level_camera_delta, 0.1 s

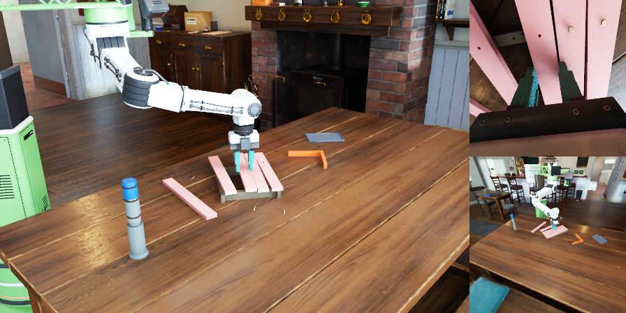R 13 577 1380, -1 100 0, 99 1 13, 34. Base. Camera 625, -1 36 93, 100 3 0

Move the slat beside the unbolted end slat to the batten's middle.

R500500500500500500515 B500500500
